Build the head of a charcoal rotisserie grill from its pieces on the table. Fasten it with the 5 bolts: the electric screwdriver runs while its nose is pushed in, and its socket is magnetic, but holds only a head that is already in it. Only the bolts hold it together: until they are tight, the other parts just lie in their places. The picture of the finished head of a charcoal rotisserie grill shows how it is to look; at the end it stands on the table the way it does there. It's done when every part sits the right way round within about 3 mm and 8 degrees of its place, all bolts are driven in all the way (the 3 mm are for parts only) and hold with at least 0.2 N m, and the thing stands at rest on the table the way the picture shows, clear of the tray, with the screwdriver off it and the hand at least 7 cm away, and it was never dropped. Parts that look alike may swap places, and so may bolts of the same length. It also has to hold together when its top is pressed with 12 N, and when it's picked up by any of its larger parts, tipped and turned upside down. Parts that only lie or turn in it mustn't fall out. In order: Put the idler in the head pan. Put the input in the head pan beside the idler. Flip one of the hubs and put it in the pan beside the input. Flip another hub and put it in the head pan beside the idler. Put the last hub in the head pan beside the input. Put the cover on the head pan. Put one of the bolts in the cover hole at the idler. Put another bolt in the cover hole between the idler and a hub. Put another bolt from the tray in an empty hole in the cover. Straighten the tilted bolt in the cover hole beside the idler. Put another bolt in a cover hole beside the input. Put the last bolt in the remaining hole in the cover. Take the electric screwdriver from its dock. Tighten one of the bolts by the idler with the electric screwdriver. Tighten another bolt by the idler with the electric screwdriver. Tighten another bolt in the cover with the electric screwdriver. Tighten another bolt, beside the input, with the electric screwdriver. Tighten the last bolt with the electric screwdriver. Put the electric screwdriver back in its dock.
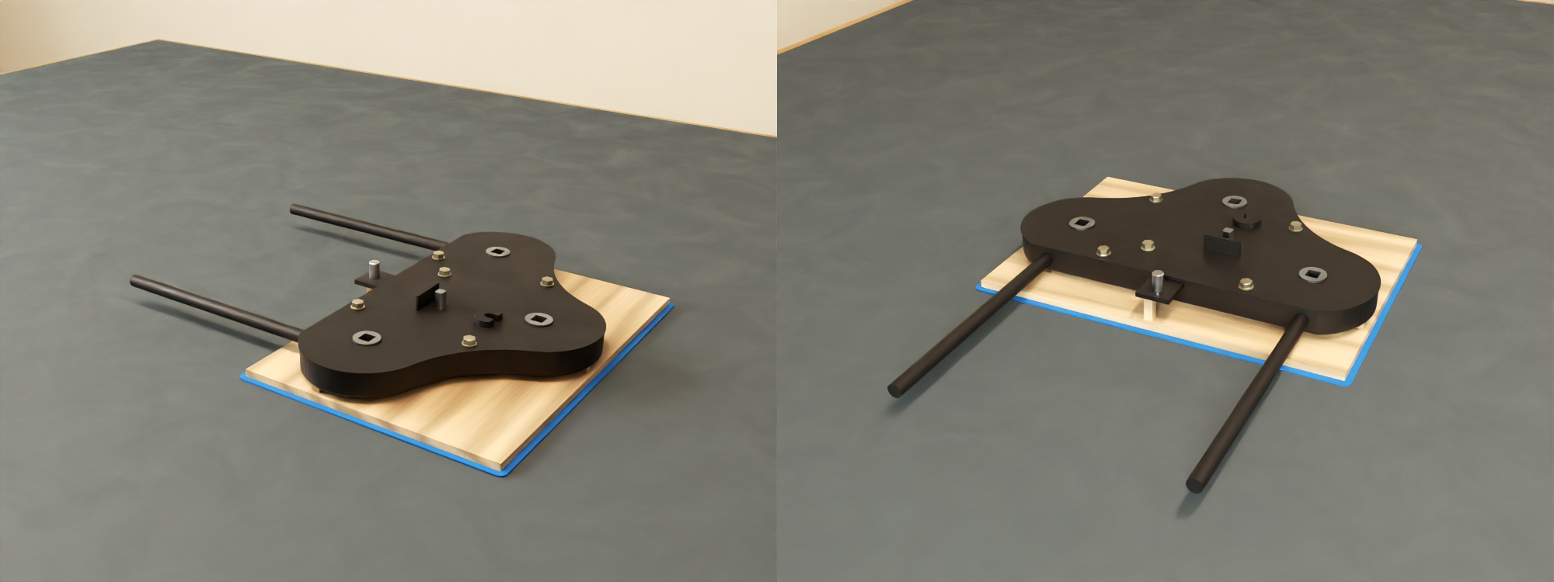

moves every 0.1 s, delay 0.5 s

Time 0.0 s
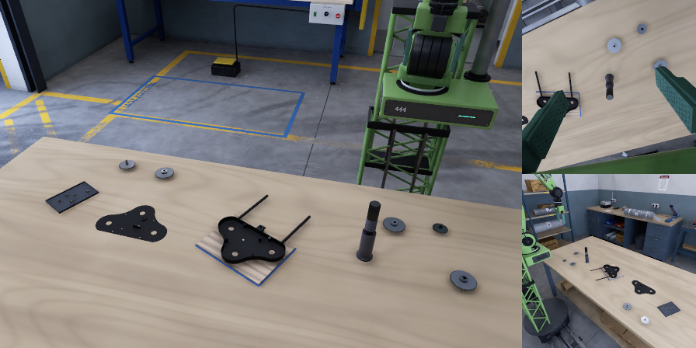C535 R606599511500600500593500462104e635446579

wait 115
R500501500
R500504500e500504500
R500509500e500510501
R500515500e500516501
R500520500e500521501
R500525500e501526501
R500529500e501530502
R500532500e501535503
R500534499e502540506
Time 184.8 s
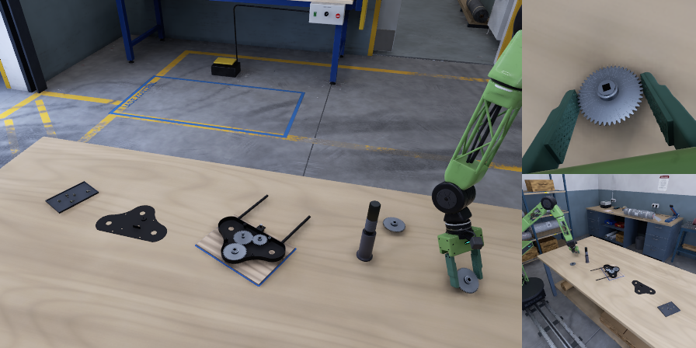C535 R640726440517587454406500465071e662562487

R499501502509500504500
R499501502507500503500
R499501502
R500502501499500499500
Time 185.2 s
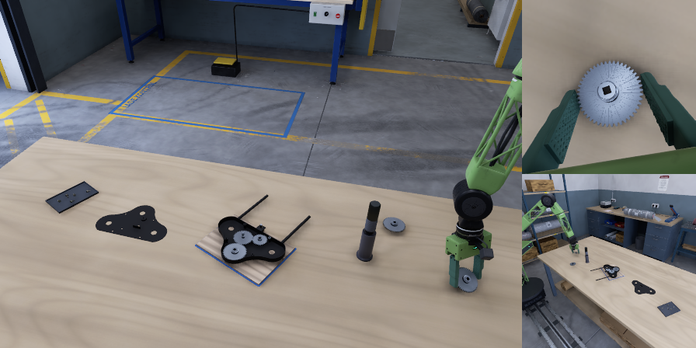C535 R639727441509596474406500465070e670558480

R500501501496500498500
R500501501495500498500
hold
hold
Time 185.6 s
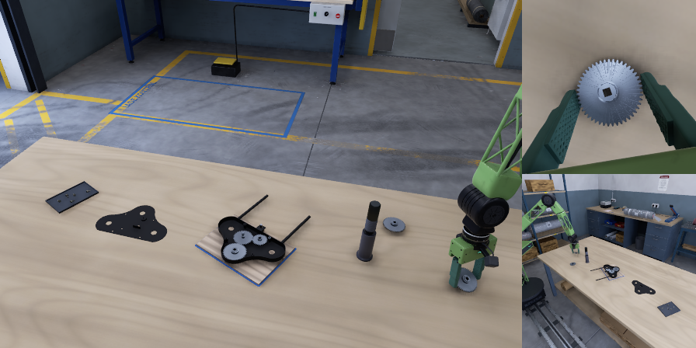C535 R639727442504599487406499465070e673558475

hold
R500499500499500500500
hold
hold
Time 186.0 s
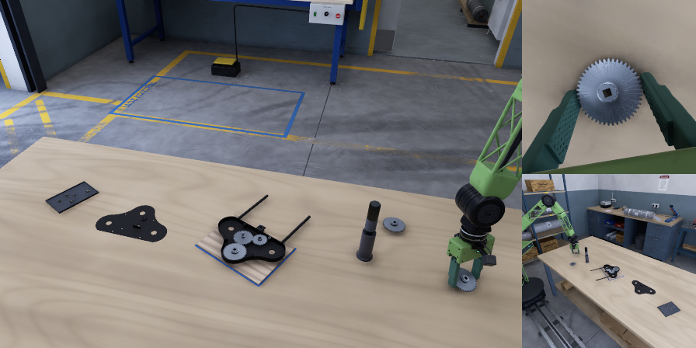C535 R639728442506598483406500465070e671558477

hold
hold
R500500500500500500514
R500500500500500500505
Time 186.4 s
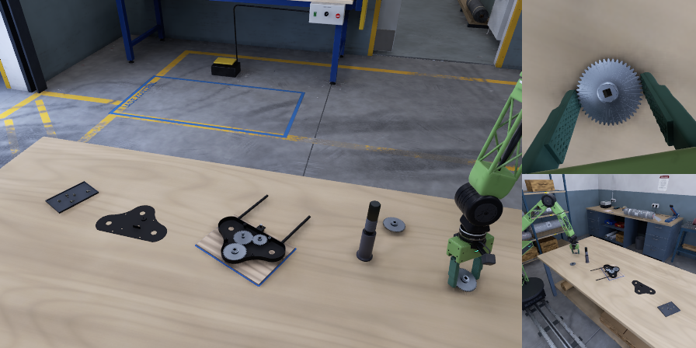C535 R639728442506598482406499465070e671558477

hold
hold
hold
R500499500
R500496500501500500500
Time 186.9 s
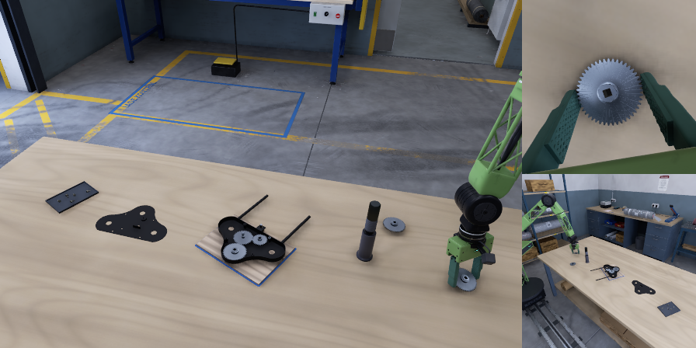C535 R639728442506598481406499465078e671558478

R500493500503500501500
R500492500505500502500
R500493501508500503500
R500494501509500504500
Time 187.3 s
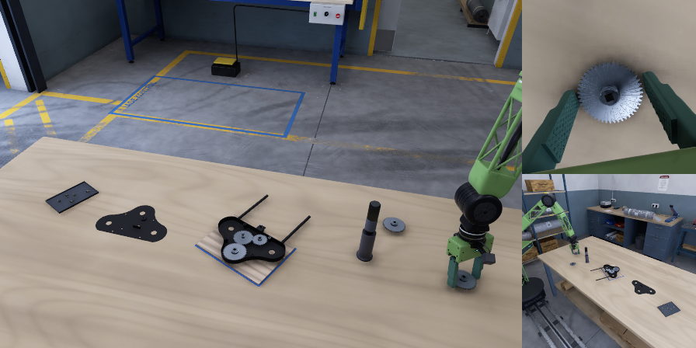C535 R639727442506598481406499465075e671558478

R500496501509500503500
R499497501507500502500
R498499501504500502500
R500499500
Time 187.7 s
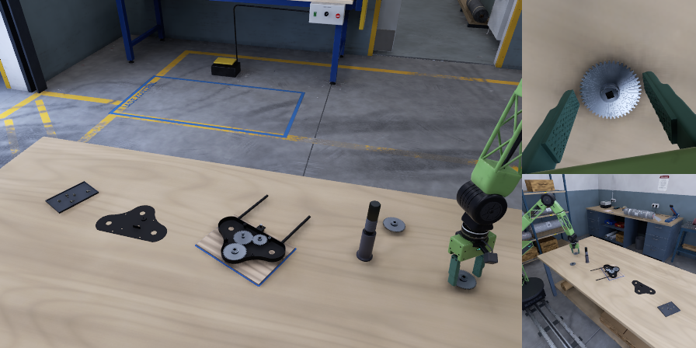C535 R639725442505599485406499465075e673556477

hold
R500500500
hold
hold
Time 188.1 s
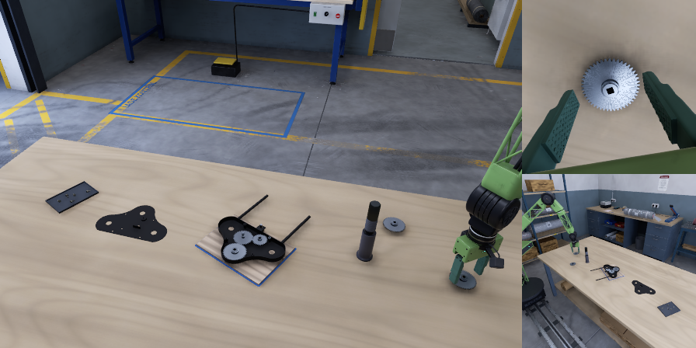C535 R639723443501600498406500465075e677555473

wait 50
R500500500501499500460
R500500500501495500460
R500500500500489500460
R500501501500481500472
R500502502500475500500
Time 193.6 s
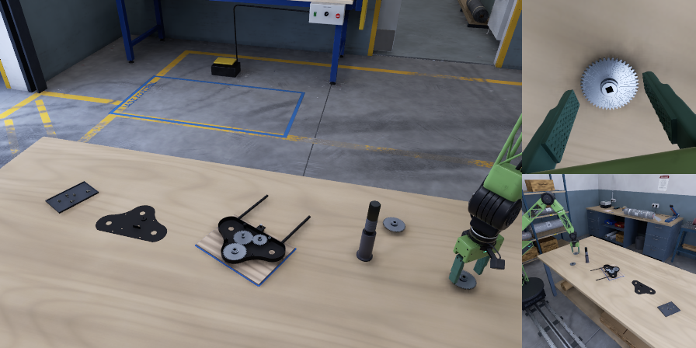C535 R639723443500600499406499465075e678555473

R500503501500475500500
R500504501500478500500
R500507500500485500500
R500509501500493500500
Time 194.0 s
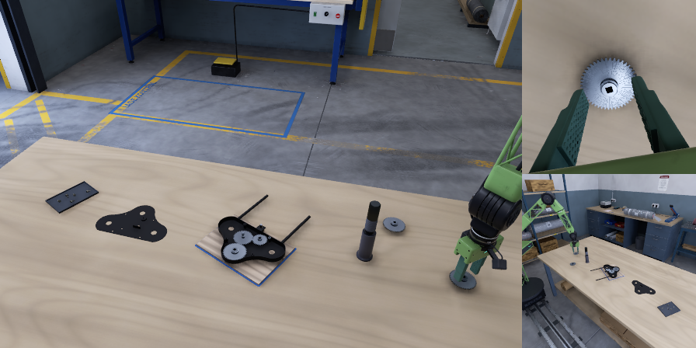C535 R639723443500600500411499454036e678555472

R499510500
R499508500
R500505500500500500500
R500503500
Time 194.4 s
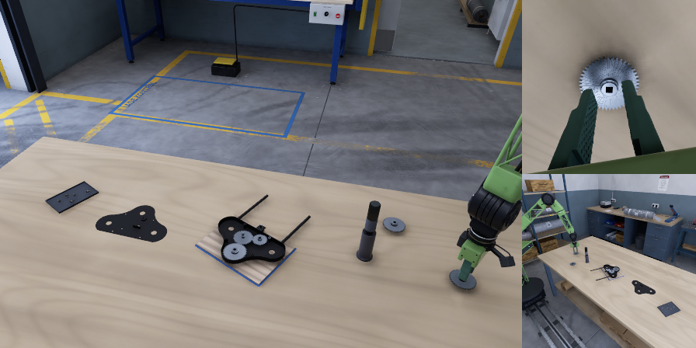C535 R638724443500600500433499426029e677556472

hold
R500502500500500500490
R500502500500500500490
R500502500500500500487
